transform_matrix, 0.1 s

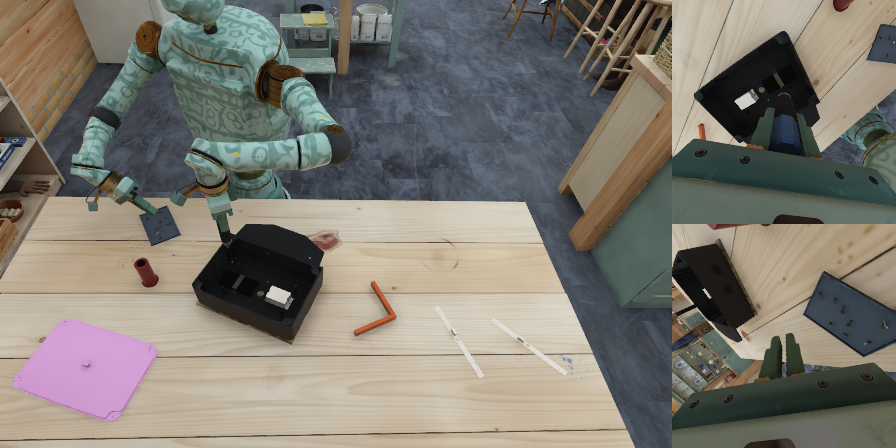R 443 -22 122, -22 66 -72, -2 -74 -67, 7. L 465 301 283, 0 -1 -100, -61 -80 1, 27. Base. Camera 946 849 1083, -59 -28 -76, -48 88 4
right matrix: 0.976 -0.015 -0.217 0.443 0.136 -0.738 0.661 -0.022 -0.171 -0.675 -0.718 0.122; gripper: 0.007
left matrix: 0.795 -0.606 0.000 0.465 -0.606 -0.795 -0.006 0.301 0.004 0.005 -1.000 0.283; gripper: 0.027
base: 0.000 0.000 0.000

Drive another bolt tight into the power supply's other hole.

right matrix: 0.911 0.342 -0.232 0.432 0.411 -0.690 0.596 -0.033 0.044 -0.638 -0.768 0.117; gripper: 0.009
left matrix: 0.854 -0.520 0.000 0.461 -0.520 -0.854 -0.006 0.351 0.003 0.005 -1.000 0.275; gripper: 0.000
